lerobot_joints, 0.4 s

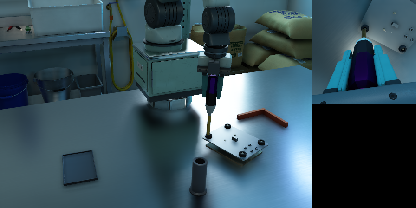R joints -10 27 -9 126 8 28 26, 377 -17 957, -1 -1 -100, 52 85 -1, 32. Camera 1160 -483 1364, -84 30 -44, 34 94 -1
{"j1.pos": -10.2, "j2.pos": 26.8, "j3.pos": -9.5, "j4.pos": 126.0, "j5.pos": 8.1, "j6.pos": 28.4, "j7.pos": 25.8, "grip.pos": 34}

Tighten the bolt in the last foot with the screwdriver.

{"j1.pos": -9.6, "j2.pos": 27.0, "j3.pos": -8.8, "j4.pos": 126.3, "j5.pos": 8.8, "j6.pos": 27.3, "j7.pos": 25.1, "grip.pos": 0}
